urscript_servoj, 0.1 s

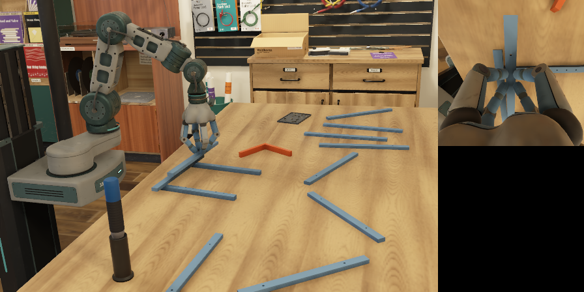R joints -78 67 9 118 0 52 65, 418 224 829, 0 0 -100, 59 -81 0, 22, tips 0 -21 156, 20 0 155, 0 20 156, -21 0 156. Torso joints 472. Base. Camera 1007 -1332 1400, -30 90 -32, 95 30 -5
servoj([-1.3574, 1.1747, 0.1657, 2.0575, -0.0084, 0.9150, 1.1293])
rq_move(221)
set_thumb([0.000, -0.021, 0.156])
set_index([0.020, 0.000, 0.155])
set_middle([0.000, 0.020, 0.156])
set_ring([-0.021, 0.000, 0.156])
set_torso([0.472])
set_base([0.000, 0.000, 0.0000])

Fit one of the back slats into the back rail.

servoj([-1.3120, 1.2130, 0.1384, 2.0940, -0.0023, 0.9088, 1.0328])
rq_move(245)
set_thumb([0.000, -0.012, 0.152])
set_index([0.006, 0.000, 0.149])
set_middle([0.000, 0.006, 0.149])
set_ring([-0.007, 0.000, 0.149])
